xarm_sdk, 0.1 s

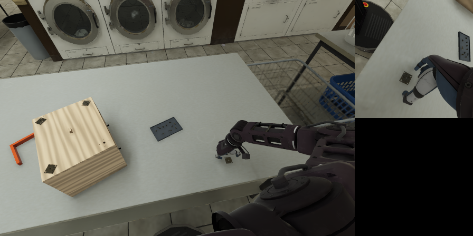R 318 -388 36, -20 -45 -87, 44 75 -49, 41, tips 13 3 101, 12 75 101, 6 36 62, -8 34 56, -18 33 50. Base. Head -26 51. Camera 119 -36 735, 56 -27 -78, -44 -90 0
arm.set_servo_cartesian([318.3, -388.3, 36.2, -150.4, 2.9, 151.1])
arm.set_gripper_position(429)
arm.move_thumb(12.8, 2.6, 100.6)
arm.move_index(12.5, 75.4, 100.9)
arm.move_middle(5.5, 36.3, 62.3)
arm.move_ring(-8.3, 33.7, 55.5)
arm.move_little(-17.8, 33.0, 50.2)
base.move(0.0, 0.0, 0.0)
head.move(-25.8, 51.4)

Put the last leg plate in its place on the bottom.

arm.set_servo_cartesian([317.3, -389.7, 35.2, -156.0, 5.4, 136.7])
arm.set_gripper_position(290)
arm.move_thumb(12.8, 12.6, 90.6)
arm.move_index(12.5, 65.4, 90.9)
arm.move_middle(5.1, 36.3, 61.9)
arm.move_ring(-8.3, 34.0, 54.9)
arm.move_little(-17.7, 33.0, 50.2)
base.move(0.0, -0.2, 0.0)
head.move(-25.7, 51.4)
